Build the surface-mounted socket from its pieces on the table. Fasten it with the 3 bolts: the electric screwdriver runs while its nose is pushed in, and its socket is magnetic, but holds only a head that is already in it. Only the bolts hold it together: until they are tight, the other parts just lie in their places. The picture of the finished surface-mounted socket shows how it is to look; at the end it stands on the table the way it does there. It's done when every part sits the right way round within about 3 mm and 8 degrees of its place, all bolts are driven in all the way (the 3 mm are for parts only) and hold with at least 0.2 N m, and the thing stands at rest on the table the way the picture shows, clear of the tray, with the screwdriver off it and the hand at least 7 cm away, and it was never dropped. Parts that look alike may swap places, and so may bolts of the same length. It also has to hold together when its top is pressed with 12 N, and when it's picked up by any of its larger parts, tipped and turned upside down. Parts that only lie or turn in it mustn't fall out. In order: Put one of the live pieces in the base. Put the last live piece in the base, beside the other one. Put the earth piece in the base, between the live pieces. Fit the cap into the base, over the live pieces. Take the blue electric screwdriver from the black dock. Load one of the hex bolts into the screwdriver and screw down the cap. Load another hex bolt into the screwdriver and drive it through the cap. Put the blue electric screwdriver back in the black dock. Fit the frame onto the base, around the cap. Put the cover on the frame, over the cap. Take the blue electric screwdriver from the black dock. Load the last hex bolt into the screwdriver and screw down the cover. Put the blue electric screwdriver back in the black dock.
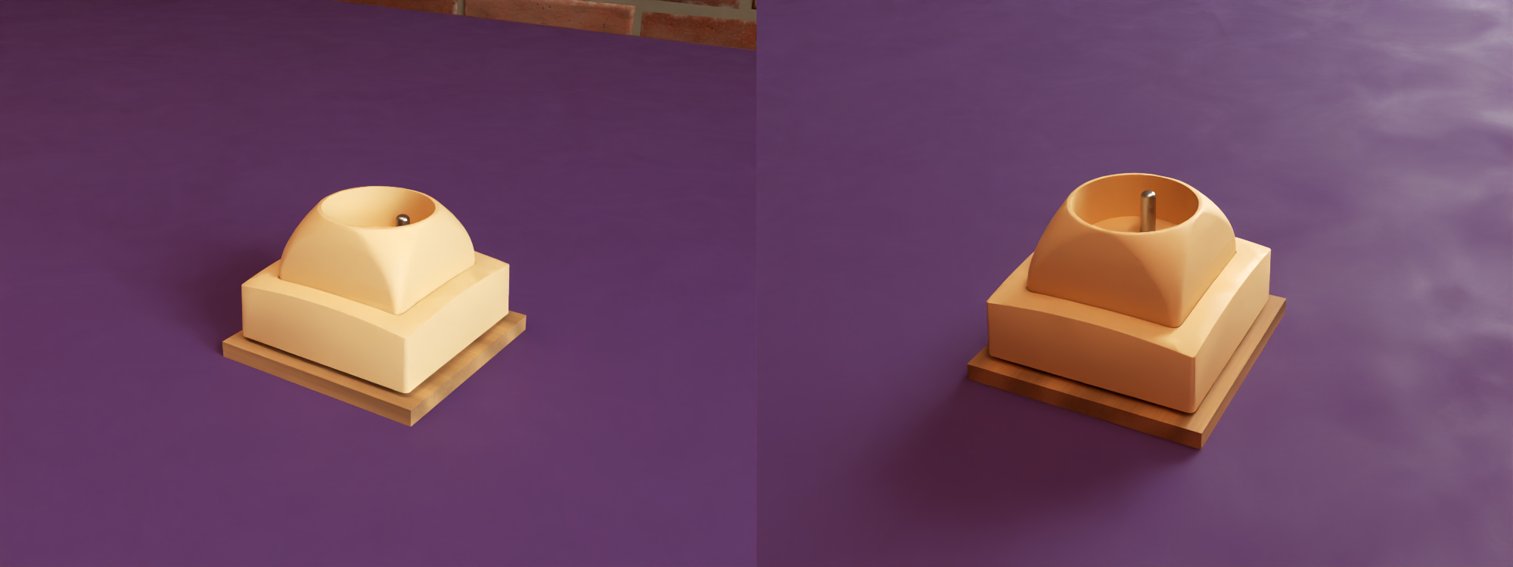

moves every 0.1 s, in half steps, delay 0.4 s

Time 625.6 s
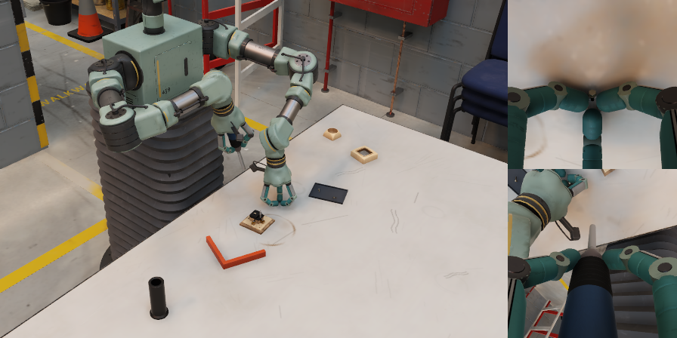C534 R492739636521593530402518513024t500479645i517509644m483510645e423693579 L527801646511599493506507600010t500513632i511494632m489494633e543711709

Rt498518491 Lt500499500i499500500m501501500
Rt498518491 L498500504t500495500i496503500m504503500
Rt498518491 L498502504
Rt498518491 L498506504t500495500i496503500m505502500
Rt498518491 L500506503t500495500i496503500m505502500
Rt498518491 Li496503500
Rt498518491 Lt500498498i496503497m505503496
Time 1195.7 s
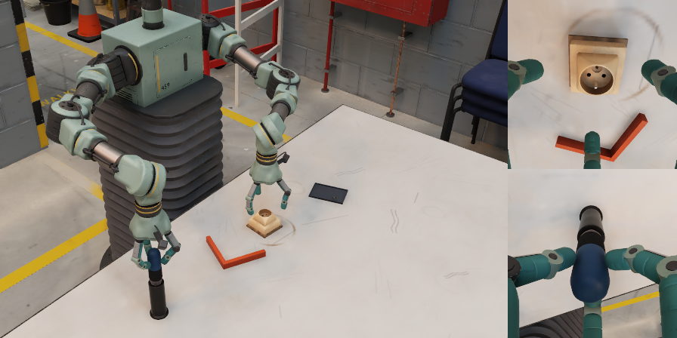C534 R446756528500600499400500505027t500476642i518509640m483510640e392687575 L514778618498600500598501480100t500558647i550471647m450471647e527716688

hold
R497488510m493504503 L497494510
R496486508500500500500t500498501i504502501
R498490504m499500501 L500498503
hold
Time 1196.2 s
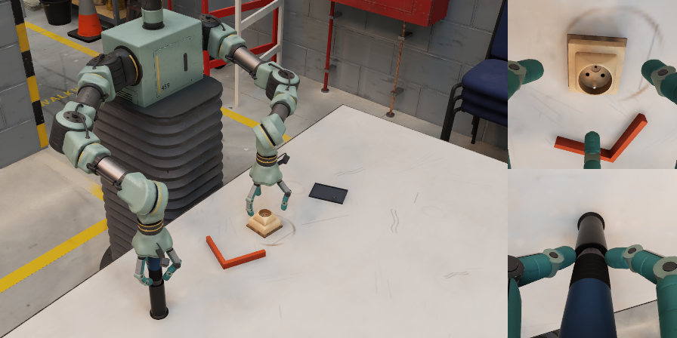C534 R446768528499600499400499506032t500474645i519511644m479512644e393693574 L514779618498600500598502480100t500558647i550471647m450471647e526716688

Rm501499499
hold
R499496506
R501500504
R500502503
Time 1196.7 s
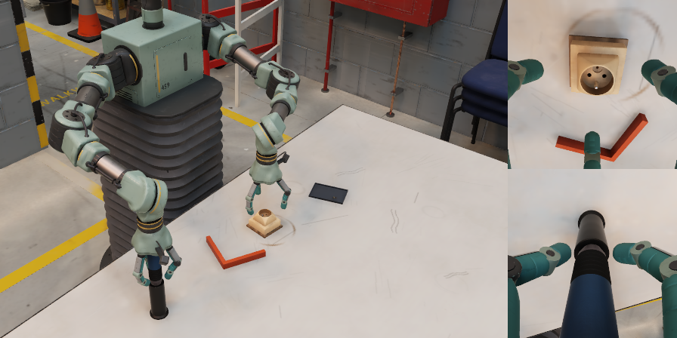C534 R446767529500600499400500506046t500469647i526515646m473516647e393692574 L514778618498600500598501480100t500558647i550471647m450471647e527716688

hold
hold
hold
hold
hold
